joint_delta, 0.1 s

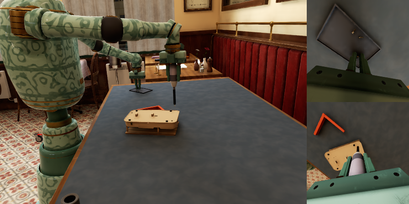R joints 87 14 -88 57 116 -104 6, 592 -117 221, 0 0 -100, 94 -34 0, 33. L joints 30 60 -42 63 93 -79 90, 401 558 16, 0 0 -100, -96 29 0, 11. Torso joints 374. Base. Camera 474 -1170 465, 2 95 -31, 100 -4 -6

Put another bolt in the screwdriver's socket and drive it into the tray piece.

R501500500501501499501490 L505497503481503499483500 B500500500
